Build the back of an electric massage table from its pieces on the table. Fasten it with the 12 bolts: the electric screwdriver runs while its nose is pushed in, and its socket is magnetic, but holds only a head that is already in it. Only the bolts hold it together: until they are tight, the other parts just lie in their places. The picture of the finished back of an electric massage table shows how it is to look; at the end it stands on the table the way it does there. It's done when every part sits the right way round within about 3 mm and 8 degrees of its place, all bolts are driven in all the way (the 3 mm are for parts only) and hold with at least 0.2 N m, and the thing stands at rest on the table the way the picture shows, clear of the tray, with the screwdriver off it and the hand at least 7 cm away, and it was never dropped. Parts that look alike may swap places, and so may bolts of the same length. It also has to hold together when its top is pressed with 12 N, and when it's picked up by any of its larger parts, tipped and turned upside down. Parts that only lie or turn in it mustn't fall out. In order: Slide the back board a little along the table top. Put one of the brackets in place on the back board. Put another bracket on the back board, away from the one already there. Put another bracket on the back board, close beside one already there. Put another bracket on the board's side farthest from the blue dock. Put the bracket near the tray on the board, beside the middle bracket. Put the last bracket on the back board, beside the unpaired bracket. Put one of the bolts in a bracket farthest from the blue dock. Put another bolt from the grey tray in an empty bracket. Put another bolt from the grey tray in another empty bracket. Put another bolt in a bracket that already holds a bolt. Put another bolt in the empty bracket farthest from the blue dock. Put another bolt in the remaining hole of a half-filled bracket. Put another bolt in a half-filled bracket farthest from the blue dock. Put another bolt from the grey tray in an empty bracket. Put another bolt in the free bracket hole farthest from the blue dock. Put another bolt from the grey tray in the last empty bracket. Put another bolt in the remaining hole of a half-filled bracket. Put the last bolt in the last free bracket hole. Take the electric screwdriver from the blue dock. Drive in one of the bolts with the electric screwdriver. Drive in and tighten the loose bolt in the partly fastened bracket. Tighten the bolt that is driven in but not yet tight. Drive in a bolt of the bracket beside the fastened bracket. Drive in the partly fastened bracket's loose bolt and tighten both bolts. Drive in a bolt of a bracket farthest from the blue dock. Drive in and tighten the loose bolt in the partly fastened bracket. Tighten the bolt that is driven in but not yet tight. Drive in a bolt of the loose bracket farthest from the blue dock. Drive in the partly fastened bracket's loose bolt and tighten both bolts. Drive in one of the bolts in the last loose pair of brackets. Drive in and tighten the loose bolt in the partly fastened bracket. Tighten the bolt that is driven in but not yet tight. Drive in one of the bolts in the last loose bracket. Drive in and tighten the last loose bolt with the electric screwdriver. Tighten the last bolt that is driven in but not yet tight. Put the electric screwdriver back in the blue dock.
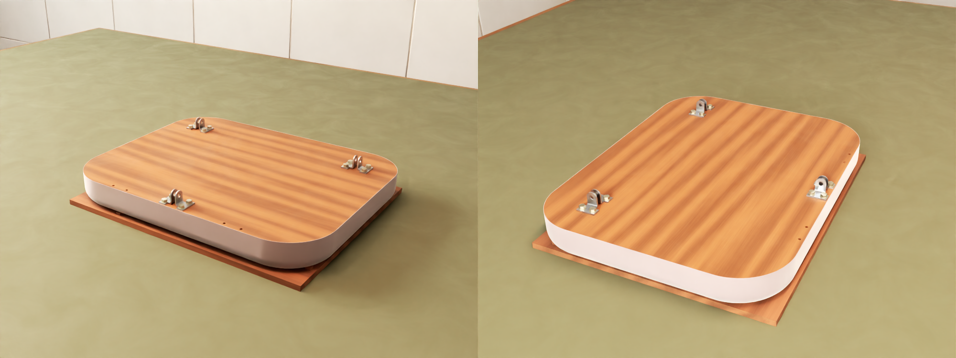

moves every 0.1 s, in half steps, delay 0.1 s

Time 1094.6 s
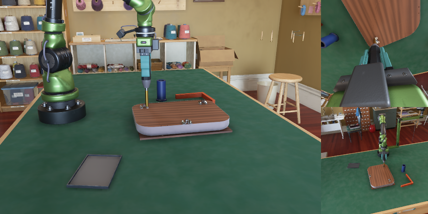C518 R487553505500600500491500400032e417461508

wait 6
R499502499
R499500499
R499498499
hold
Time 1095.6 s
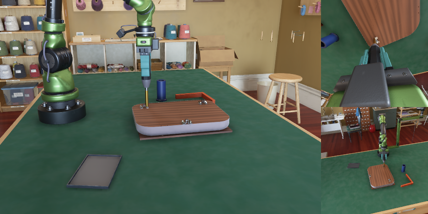C518 R487552505500600500491500400032e417461508

R501500499
hold
hold
R499500499
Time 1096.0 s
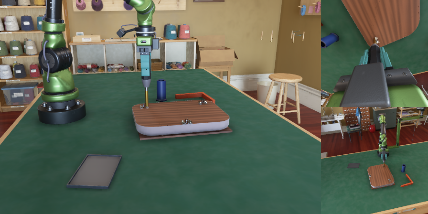C518 R487552505500600500491500400032e417461508

hold
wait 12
R500496500
R500492500
R500486500
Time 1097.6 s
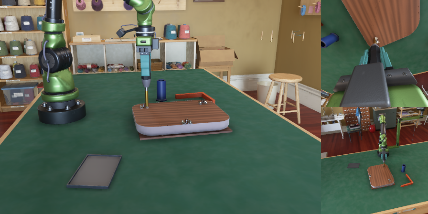C518 R487552505500600500491500400032e417461508

R499484499
R500490497
R501496493
R502498489
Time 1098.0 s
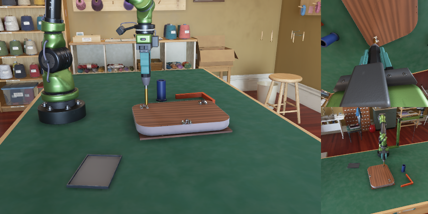C518 R487550504500600500491500400032e416461509

R502498489
R502498491
R500498494
R500498497
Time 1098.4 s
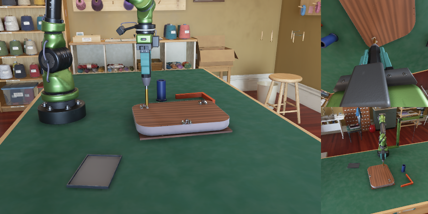C518 R487550502500600500491500400032e416461508

R500500500
R501502501
R501502501
R503502500
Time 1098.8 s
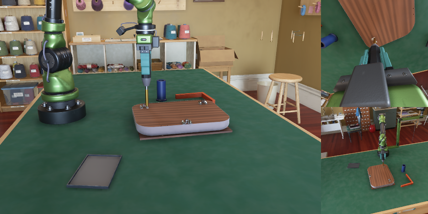C518 R487550502500600500491500400032e417461508

hold
R500502500
R499504499
R499506499
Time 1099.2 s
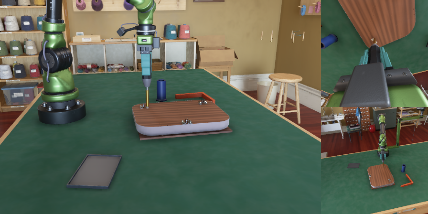C518 R488551502500600500491500400032e417461508

R500508500
R499508501
R499508501
hold
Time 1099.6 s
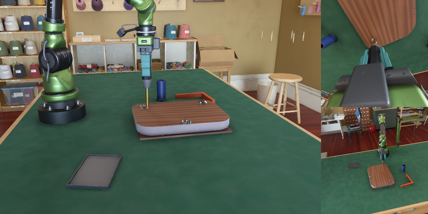C518 R487552502500600500491500400032e418461508

R500508500
hold
R500506500
R500506500
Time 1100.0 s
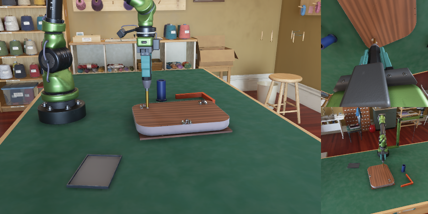C518 R487552502500600500491500400032e418461508

hold
hold
hold
R499506499
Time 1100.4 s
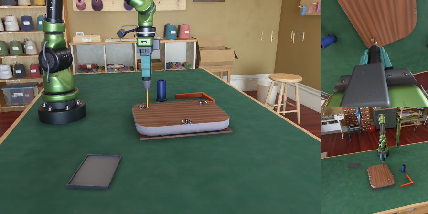C518 R487552502500600499491499400032e418461508

R499506499
hold
hold
hold
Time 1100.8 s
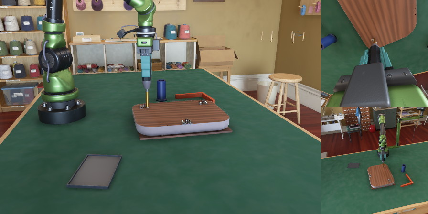C518 R487552502500600500491500400032e418461508

hold
hold
hold
hold
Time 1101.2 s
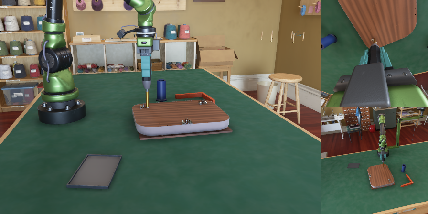C518 R487553502500600500491500400032e418461508

hold
hold
hold
R500502500
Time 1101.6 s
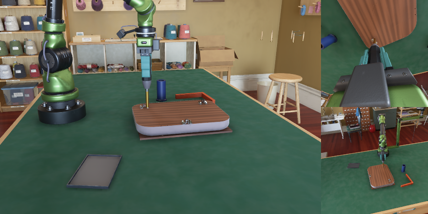C518 R487553502500600500491500400032e418461508

hold
R500500500
hold
hold
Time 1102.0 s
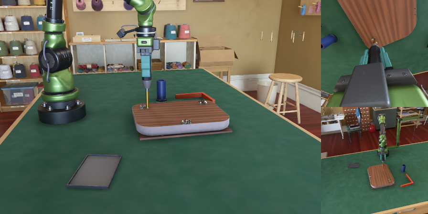C518 R487552502500600500491500400032e418461508

hold
hold
hold
hold
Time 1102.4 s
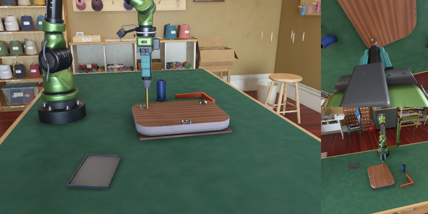C518 R487552502500600500491500400032e418461508

hold
hold
hold
hold
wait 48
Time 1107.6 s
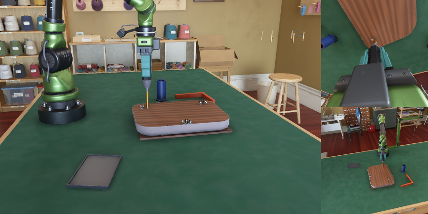C518 R488552502500600500491500400032e418461508

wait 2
R500500500
R499496499
R499494499
R499488499
R499486499
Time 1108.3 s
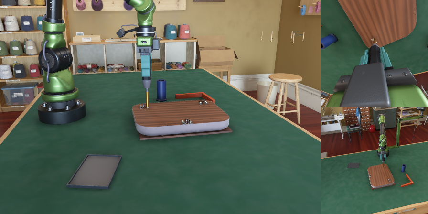C518 R487552502500600500491500400032e417461508

R500486500
R501488501
R499488501
R499488501
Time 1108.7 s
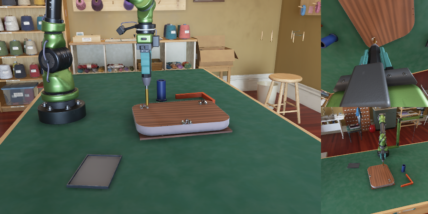C518 R487549502500600500491500400032e416461508

R500490500
R497494500
R494498500
R489498503
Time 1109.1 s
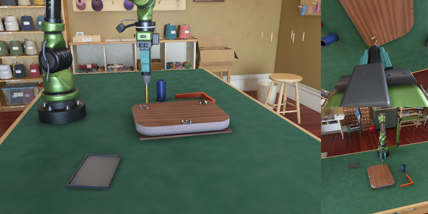C518 R487548502500600500491500400032e415461509

R486498506
R483498507
R479498505
R482498505
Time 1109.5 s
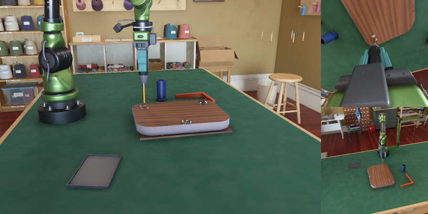C518 R484548503500600500491500400032e412460510

R489498503
R493500502
R497504500
R501508499
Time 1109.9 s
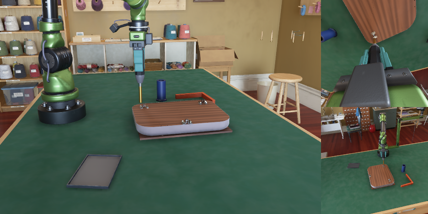C518 R481548504500600500491500400032e410460510

R501508499
R501506499
R500504500
R500504500
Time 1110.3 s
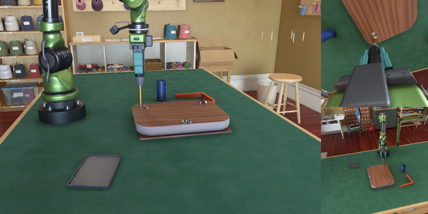C518 R481550504500600500491500400032e411460510

hold
R500500500
hold
R500500500
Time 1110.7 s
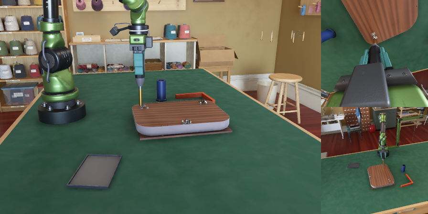C518 R481551504500600500491500400032e411460510

R500502500
hold
hold
hold
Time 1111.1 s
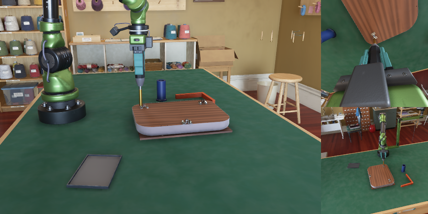C518 R481551504500600500491500400032e411460510

hold
hold
hold
hold
hold
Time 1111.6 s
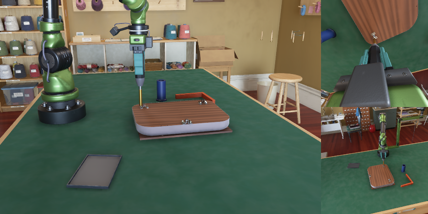C518 R481551504500600500491500400032e411460510

hold
hold
hold
R500500500
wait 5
R500498500
hold
R499494501
R499492504
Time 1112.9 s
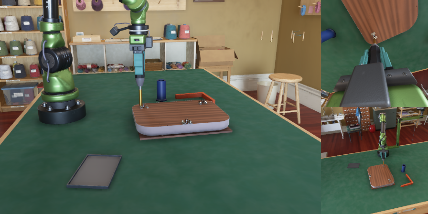C518 R481550504500600500491500400032e411460510

R500492508
R499494513
R497496516
R497498519
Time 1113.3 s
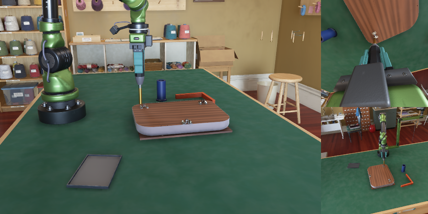C518 R481549506500600500491500400032e410460511

R497498516
R498498511
hold
R500498503
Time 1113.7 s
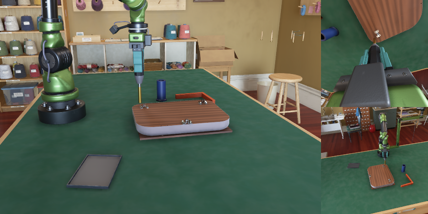C518 R480549509500600500491500400032e410460511

hold
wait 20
R500498497
R500498494
R501498490
